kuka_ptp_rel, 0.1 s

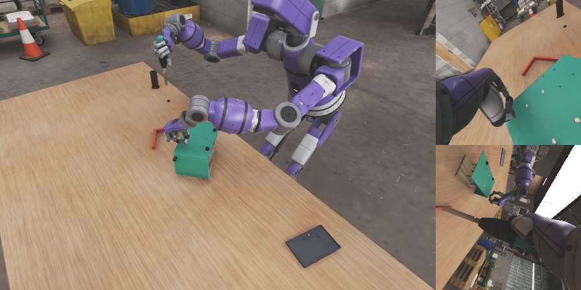R joints 57 60 13 106 94 -65 -97, 567 -362 355, 94 -6 -34, 6 100 0, 0, tips 65 96 78, 21 36 85, 5 31 77, -12 23 56. L joints 103 10 -57 58 72 -68 -23, 657 -39 141, 1 -2 -100, -50 87 -2, 4, tips 18 -33 106, 18 -59 108, 6 -45 63, -10 -43 55. Torso joints 362. Base. Camera 1036 726 845, -46 -61 -65, -80 60 0

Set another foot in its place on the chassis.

L: PTP_REL {A1 -0.78, A2 0.04, A3 -0.23, A4 0.64, A5 -0.52, A6 0.53, A7 0.42}
L: GRIP(0.0)
